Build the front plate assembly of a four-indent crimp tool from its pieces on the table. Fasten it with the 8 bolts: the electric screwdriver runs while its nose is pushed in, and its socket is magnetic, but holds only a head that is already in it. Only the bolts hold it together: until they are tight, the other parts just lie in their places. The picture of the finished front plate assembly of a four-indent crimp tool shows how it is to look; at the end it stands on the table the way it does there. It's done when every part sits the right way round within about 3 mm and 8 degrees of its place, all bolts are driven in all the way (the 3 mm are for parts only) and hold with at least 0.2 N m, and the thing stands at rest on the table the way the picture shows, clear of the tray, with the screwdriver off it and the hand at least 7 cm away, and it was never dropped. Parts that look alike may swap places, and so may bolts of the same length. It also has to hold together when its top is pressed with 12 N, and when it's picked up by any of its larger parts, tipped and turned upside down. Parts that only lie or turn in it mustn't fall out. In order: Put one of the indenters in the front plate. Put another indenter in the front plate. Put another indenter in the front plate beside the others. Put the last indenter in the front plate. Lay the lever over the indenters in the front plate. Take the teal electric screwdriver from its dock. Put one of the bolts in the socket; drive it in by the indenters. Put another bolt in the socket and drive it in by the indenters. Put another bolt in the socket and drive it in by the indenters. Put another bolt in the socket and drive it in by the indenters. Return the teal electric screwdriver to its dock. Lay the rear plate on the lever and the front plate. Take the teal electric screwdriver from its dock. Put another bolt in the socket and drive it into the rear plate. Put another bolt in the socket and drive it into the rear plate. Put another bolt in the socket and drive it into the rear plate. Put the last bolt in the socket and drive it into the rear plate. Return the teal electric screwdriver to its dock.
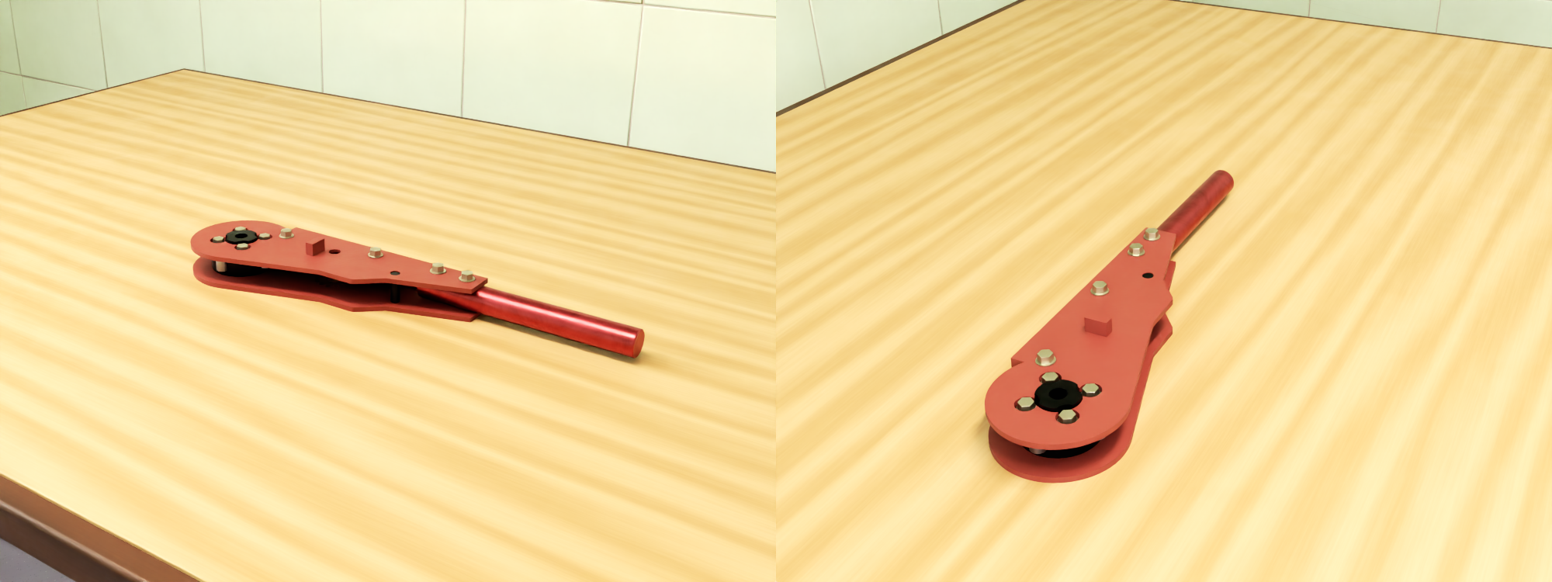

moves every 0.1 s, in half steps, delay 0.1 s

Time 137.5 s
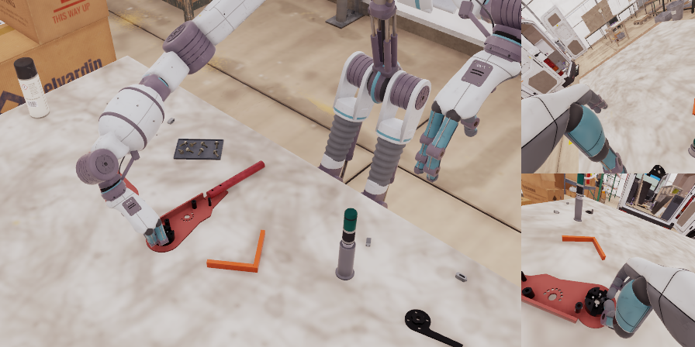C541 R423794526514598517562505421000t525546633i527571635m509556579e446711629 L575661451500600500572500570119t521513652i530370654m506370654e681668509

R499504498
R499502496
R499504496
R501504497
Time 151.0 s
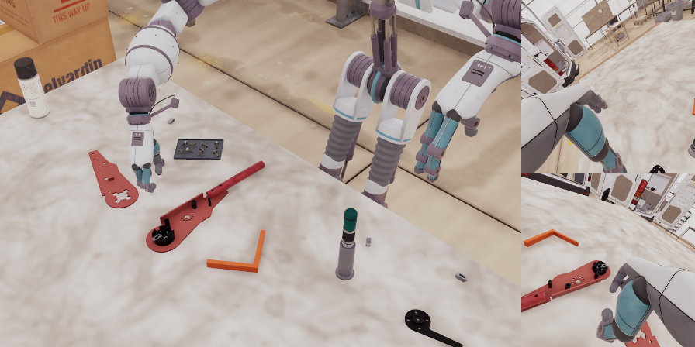C541 R420781571515599500474503404024t524527633i525590635m509554593e436710708 L575661451500600500572500570119t521514652i530370654m506370654e681668509

R502502574499540503500
R504502573501540504500
R505500571503540503500
R503502570503540503500
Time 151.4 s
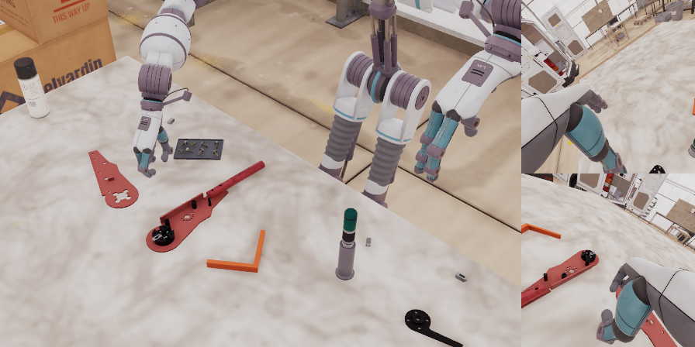C541 R420781584512599496451502413026t524526633i525590635m509554593e439709720 L575661451500600500572500570119t521514652i530370654m506370654e681668509

R501502570501542504500
R504502571501542504500
R504502571503540503500
R504502571503540503500
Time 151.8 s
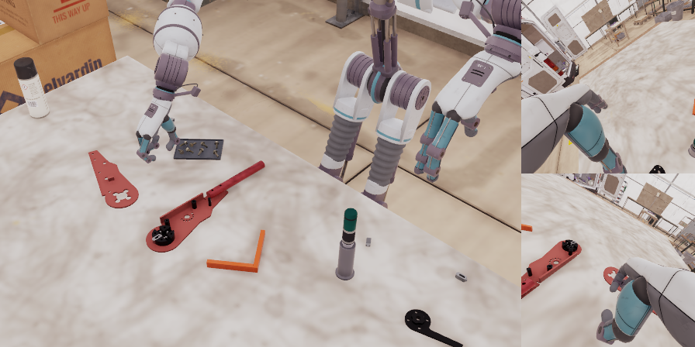C541 R421781600508599493425502434026t524526633i525590635m509554593e445706735 L575661451500600500572500570119t521514652i530370654m506370654e681668509

R504504571503540503500
R502504574503540503500e514480537
R500502573505540502500
R500500573505542502500
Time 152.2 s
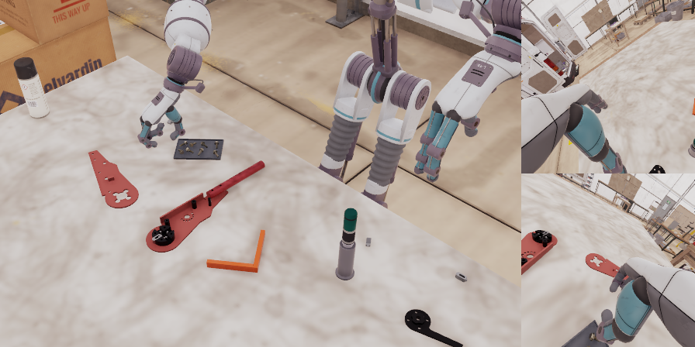C541 R421782615504600493409501458026t524526633i525590635m509554593e448702744 L575661451500600500572500570119t521513652i530370654m506370654e681668509

R502502572504542500500
R504506573504540500500
R502506572507540502500
R503506570507540502500
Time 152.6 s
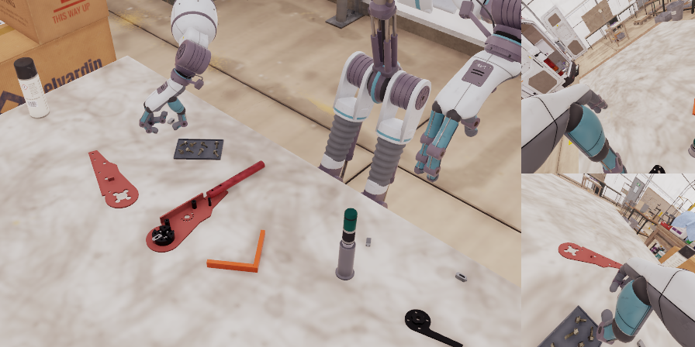C541 R421782628502600493402501482026t524526633i525590635m509554593e450699749 L575661451500600500572500570119t521513652i530370654m506370654e681668509

R501504570506542500500
R502506572506542500500e503482514
R502506572506540500500
R502504572506540500500
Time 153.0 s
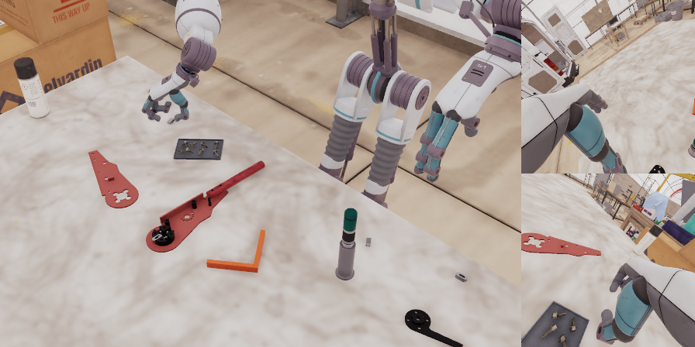C541 R421782644499600496401500514026t524526633i525590635m509554593e452694753 L575661451500600500572500570119t521514652i530370654m506370654e681668509

R503504576506542500500
R502502574506542500500
R500510568506538500500
R501530553506530498500
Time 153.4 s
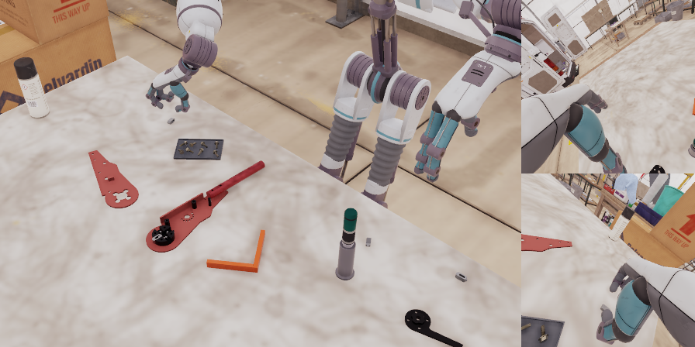C541 R421783659498600498409499541026t524526633i525590635m509554593e453690757 L575661451500600500572500570119t521514652i530370654m506370654e681668509

R500546534504520499500
R502548516504510499500
R500534504
R500518500
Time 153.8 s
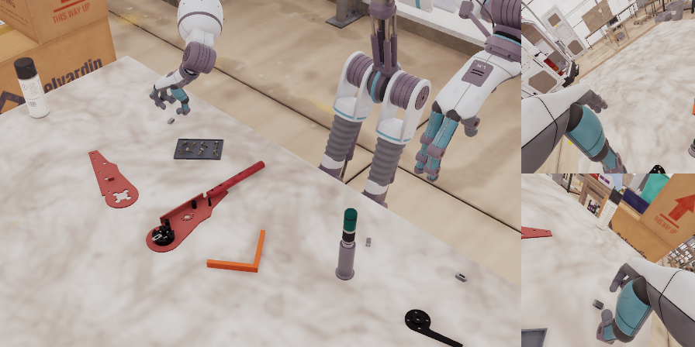C541 R421791663499600500413499550026t524526633i525590635m509554593e455695756 L575661451500600500572500570119t521513652i530370654m506370654e681668509

hold
hold
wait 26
R497502499
R487508501
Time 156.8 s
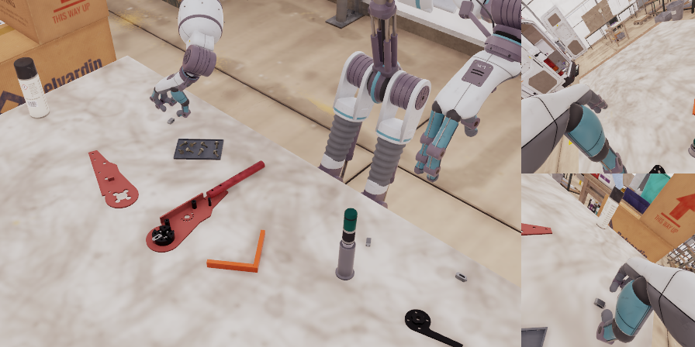C541 R421792663499600501413499550026t524526633i525590635m509554593e456696756 L575661451500600500572500570119t521513652i530370654m506370654e681668509

R480514499500502500500
R478520500
R483526500
R490526502
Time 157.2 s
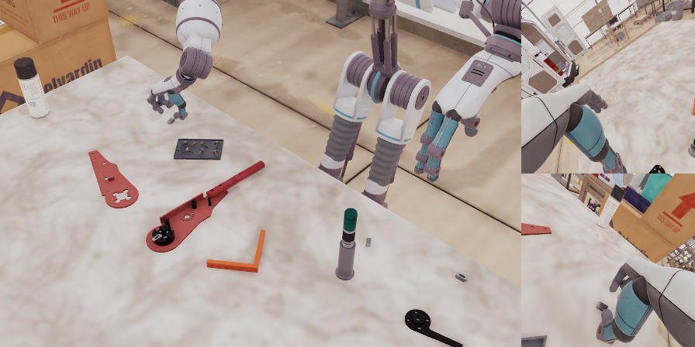C541 R417795663499600501414499550026t524526633i525590635m509554593e456699755 L575661451500600500572500570119t521513652i530370654m506370654e681668509

R496522501
R500512500
hold
R496500501
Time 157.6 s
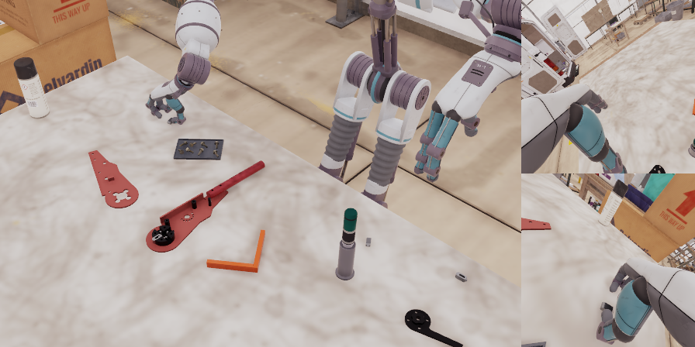C541 R416799663499600501414499550026t524526633i525590635m509554593e457700754 L575661451500600500572500570119t521513652i530370654m506370654e681668509

R493498505
R491498505
R493496505
R493496505
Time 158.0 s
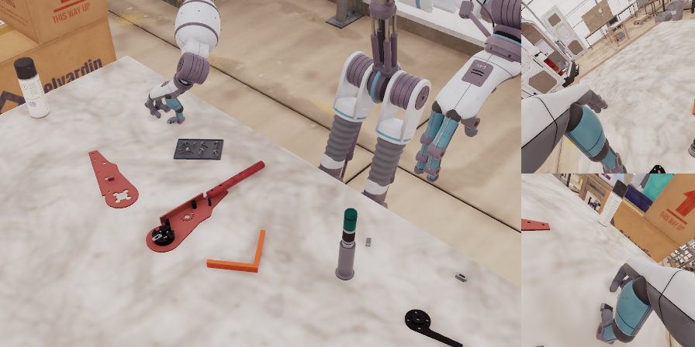C541 R415799664499600501414499550026t524526633i525590635m509554593e456699755 L575661451500600500572500570119t521514652i530370654m506370654e681668509

R493496503
R491496504
R491494504
R491494505
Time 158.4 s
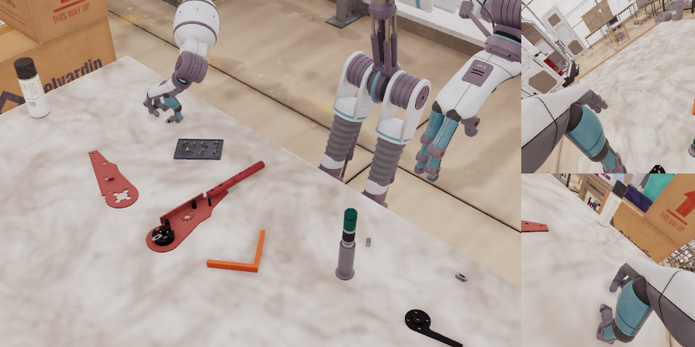C541 R414798665499600501414498550026t524526633i525590635m509554593e456698755 L575661451500600500572500570119t521513652i530370654m506370654e681668509

R491496505
R493498505
R497496503e494488500
R504488499
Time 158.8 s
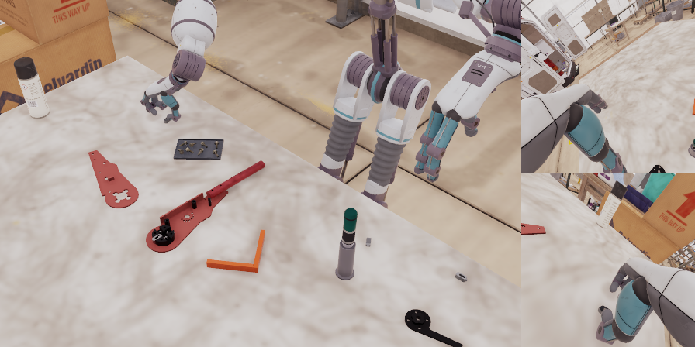C541 R412797666499600501414498550026t524526633i525590635m509554593e456697756 L575661451500600500572500570119t521513652i530370654m506370654e681668509

R509480496t500503500i500497500
R516482498500504500500t500502500i500498500
R522488500501508502500t500504499i500496499m500500497
R523492500501508502500t500505499i500495498m500499496
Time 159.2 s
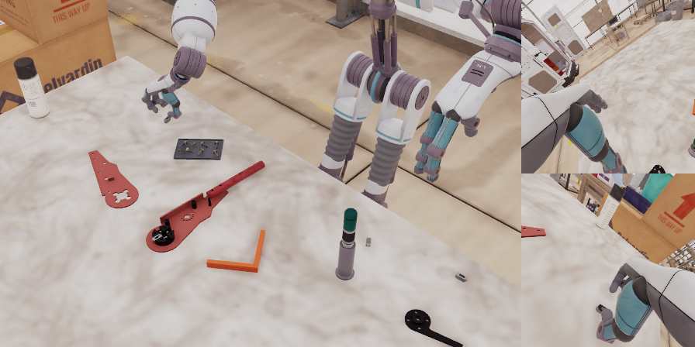C541 R414794665498600500415498552023t524528633i525588635m509554593e455695756 L575661451500600500572500570119t521513652i530370654m506370654e681667509

R522496500501508502500t500504499i500496499
R520496501500506500500t500504499i500496499m500500496
R515498501500506500500t500504500i500497500m500500496
Rt500503500i500497500m500500496
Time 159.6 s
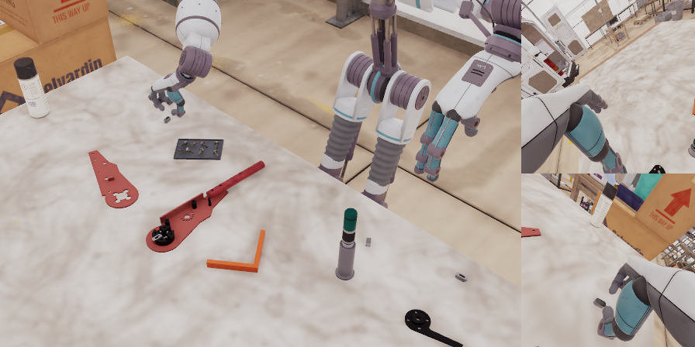C541 R418793666497600501417497556016t524533632i526583634m509554588e456696756 L575661451500600500572500570119t521513652i530370654m506370654e681668509

R502500499t500503500i500497500m500500496
Rt500503499i500497499m500500496
Rt500503499i500497499m500500496
Rt500503500i500497500m500501497
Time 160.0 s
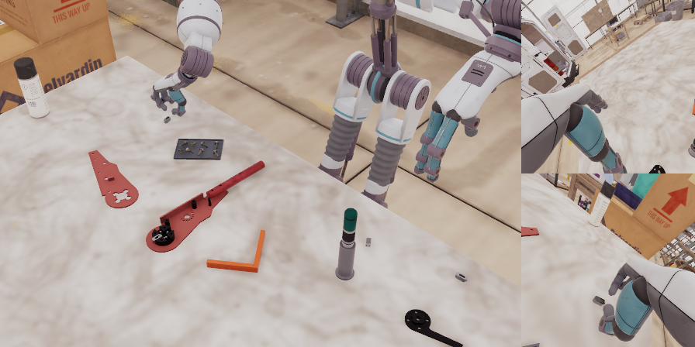C541 R419792666497600501418497557009t524537632i526579633m509554582e456697756 L575661451500600500572500570119t521513652i530370654m506370654e681668509

Rt500503500i500497500m500501498
Rt500497502i500503502m500500512
Ri499504502
hold
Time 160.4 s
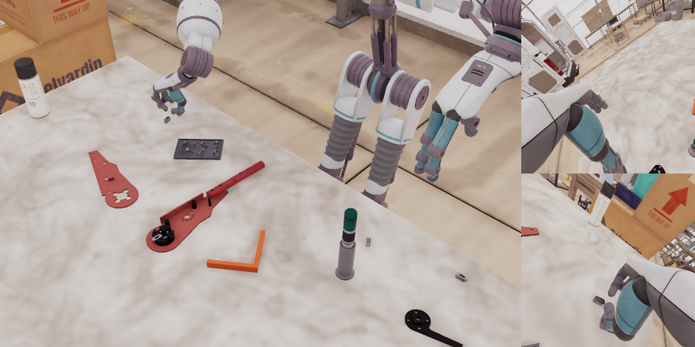C541 R419792666497600501418497557007t524538632i526578634m509553587e456697756 L575661451500600500572500570119t521513652i530370654m506370654e681668509

hold
hold
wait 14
R499502498495500504500
R495506498488500509500
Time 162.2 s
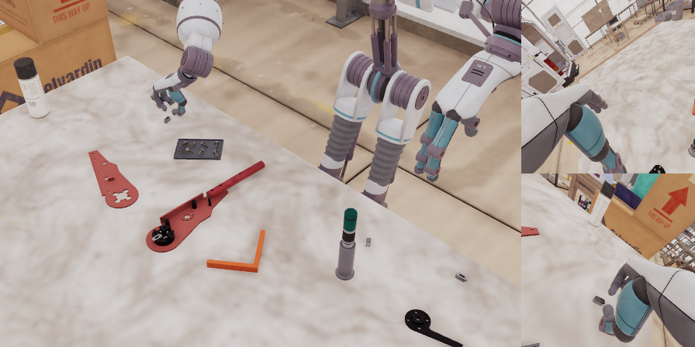C541 R419792666497600501418497557011t524536633i526581635m509554592e456697756 L575661451500600500572500570119t521513652i530370654m506370654e681668509

R492510497480502514500
R488514496475502518500
R490516495477502517500
R492516497482502513500
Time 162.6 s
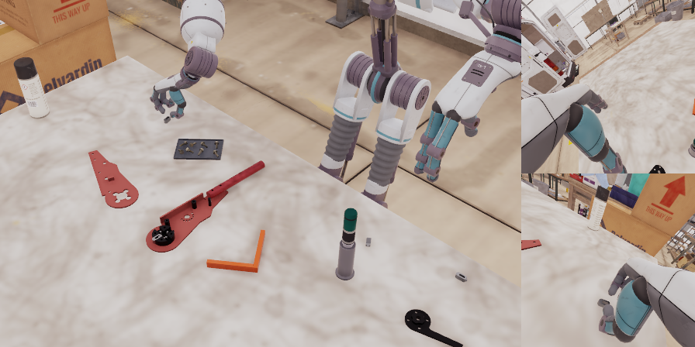C541 R416795664486598485419497558011t524536633i526581635m509554593e458694759 L575661451500600500572500570119t521514652i530370654m506370654e681668509

R497518499
R498518501495500504500
R500512500
R500504500
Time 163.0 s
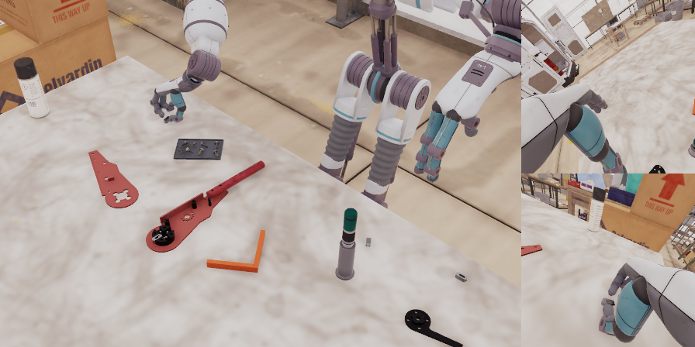C541 R416798664482596480419497559011t524536633i526581635m509554593e459696760 L575661451500600500572500570119t521513652i530370654m506370654e681668509

hold
Rt500503500i501497500
Rt500506500i501495500
Ri501495500
Ri500495500
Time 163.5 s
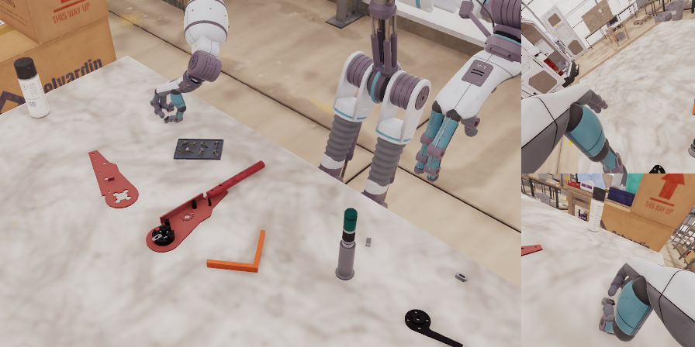C541 R416798664482596480419497559006t524540633i527577636m509554593e459696760 L575661451500600500572500570119t521513652i530370654m506370654e681668509

Ri500495500
Rt500502500i501495500
Rt500502500i501495500
Rt500504500i501495500
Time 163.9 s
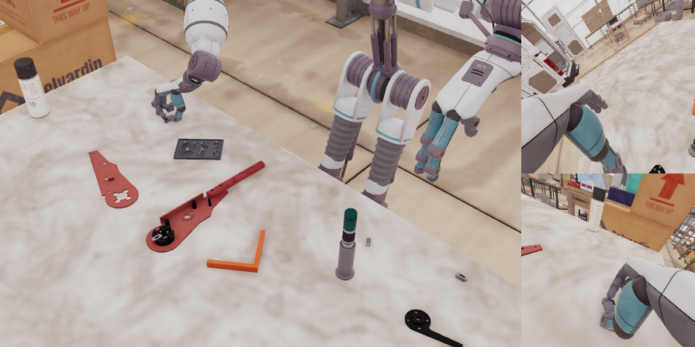C541 R416798664482596480419497559000t524543633i527571636m509554593e459696760 L575661451500600500572500570119t521513652i530370654m506370654e681668509

Rt500499500i500499500
Rt500501498i500498498m500500499
Rt500503498i500497498m500500497
Ri500497498m500499496
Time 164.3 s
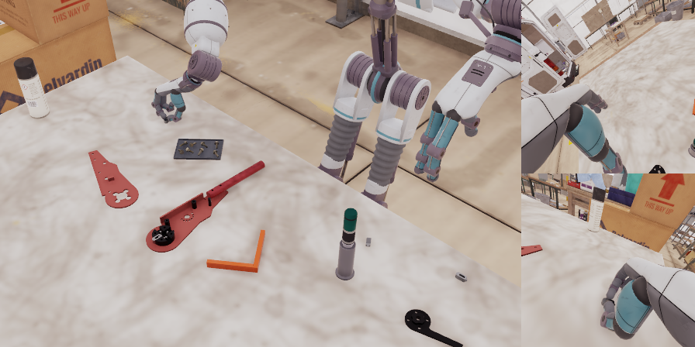C541 R416798664482596480419497559000t524543633i527570635m509554592e459696760 L575661451500600500572500570119t521513652i530370654m506370654e681668509

Rt500504499i500496498m500500496
Rt501505499i501495498m500500496
Rt501505498m500500496
Rt501506498i501494497m500500496
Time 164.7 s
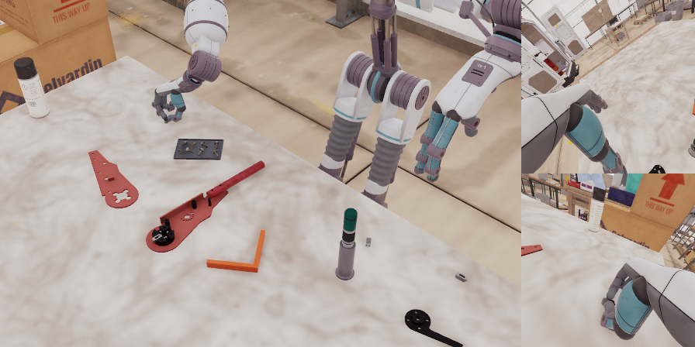C541 R416798664482596480419497559000t524543633i527570636m509554587e459696760 L575661451500600500572500570119t521513652i530370654m506370654e681668509

Rm500500496
Rm500500496
Rm500500496
Rm500501497
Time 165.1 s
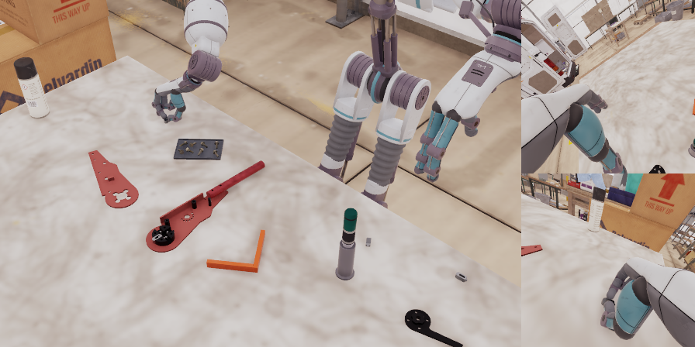C541 R416798664482596480419497559000t524543633i527570636m509554582e459696760 L575661451500600500572500570119t521513652i530370654m506370654e681668509

hold
Rm500502499
Rm500501499
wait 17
R500500500
R500488500
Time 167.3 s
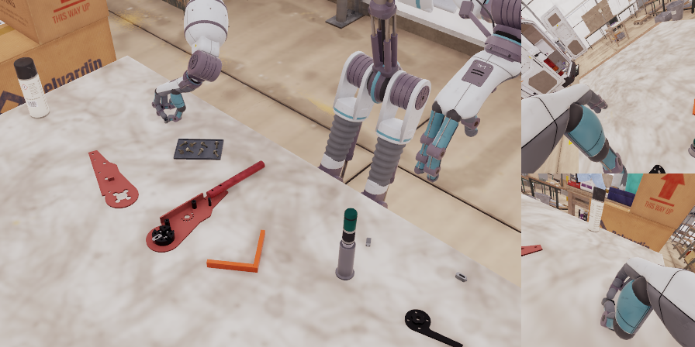C541 R416798664482596480419497559000t524543633i527570636m509556579e459696760 L575661451500600500572500570119t521513652i530370654m506370654e681668509

R500472500e485476501
R498448501
R499432496
R499420475500494500500
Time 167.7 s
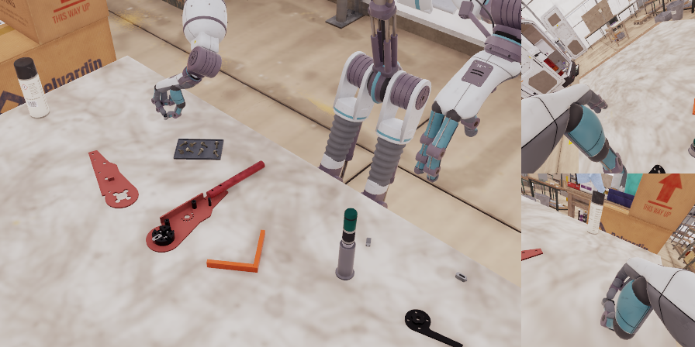C541 R416791664482596480419497559000t524543633i527570636m509556579e456688761 L575661451500600500572500570119t521513652i530370654m506370654e681668509

R504428449502486499500
R508454420502480499500
R512484401500476500500t500505498e504572466
R511502393499472498500
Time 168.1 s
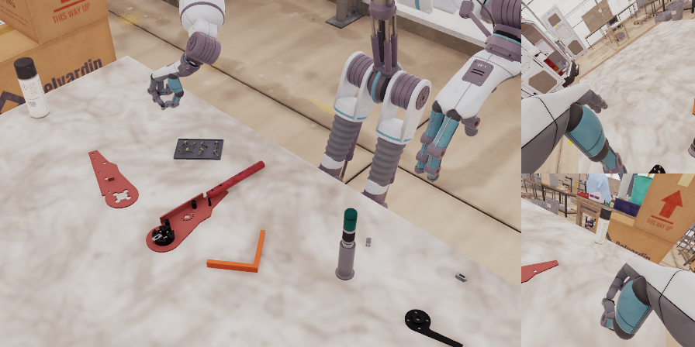C541 R417779652484597479414497550000t524543633i527570636m509556579e455693757 L575661451500600500572500570119t521514652i530370654m506370654e681668509

R508502392498472501500
R511508393500472500500
R508506390498472501500
R506500391498472501500e491560437
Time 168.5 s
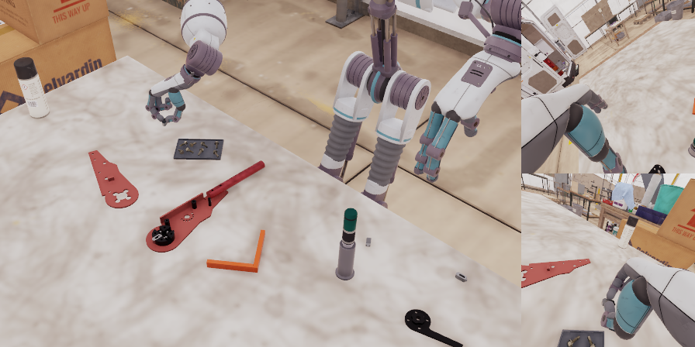C541 R420779630489597477406497533000t524543633i527570636m509556579e455710745 L575661451500600500572500570119t521513652i530370654m506370654e681667509

R506500393498472501500
R506502393498472501500
R508504392498472501500
R511506393498472501500e489538431
